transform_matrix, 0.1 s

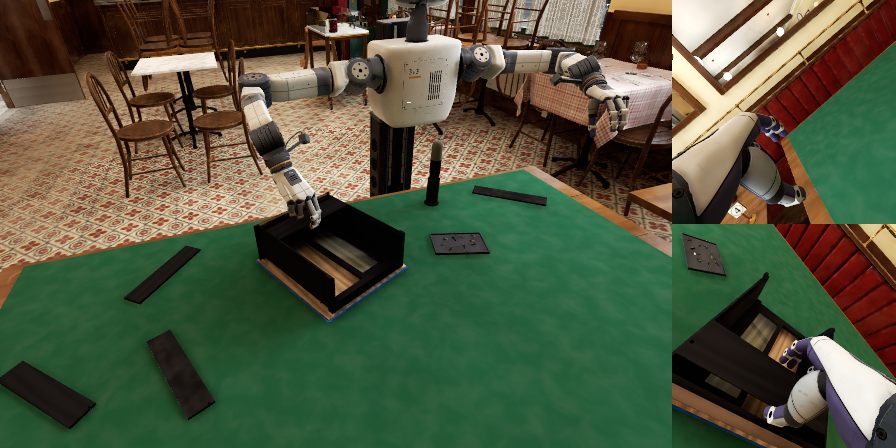R 488 -526 885, -5 1 -100, 91 41 -4, 65, tips 15 6 125, 24 86 126, 6 87 125, -10 40 66, -21 39 59. L 560 338 1022, 48 -13 -87, -84 22 -50, 77, tips 15 -1 124, 23 -93 126, 6 -93 125, -10 -40 66, -21 -39 60. Base. Camera 1358 -686 1441, -80 23 -55, 30 95 -4
right matrix: -0.413 0.909 -0.050 0.488 0.910 0.414 0.006 -0.526 0.026 -0.043 -0.999 0.885; gripper: 0.065; thumb: 0.015 0.006 0.125; index: 0.024 0.086 0.126; middle: 0.006 0.087 0.125; ring: -0.010 0.040 0.066; little: -0.021 0.039 0.059
left matrix: -0.257 -0.839 0.480 0.560 -0.966 0.223 -0.129 0.338 0.001 -0.497 -0.868 1.022; gripper: 0.077; thumb: 0.015 -0.001 0.124; index: 0.023 -0.093 0.126; middle: 0.006 -0.093 0.125; ring: -0.010 -0.040 0.066; little: -0.021 -0.039 0.060
base: 0.000 0.000 0.000

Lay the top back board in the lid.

right matrix: -0.412 0.904 -0.112 0.486 0.911 0.411 -0.028 -0.519 0.021 -0.114 -0.993 0.888; gripper: 0.066; index: 0.023 0.086 0.126; middle: 0.006 0.087 0.126; little: -0.021 0.039 0.060
left matrix: -0.258 -0.838 0.480 0.560 -0.966 0.223 -0.130 0.338 0.002 -0.498 -0.867 1.022; gripper: 0.078; index: 0.024 -0.094 0.126; middle: 0.006 -0.094 0.125
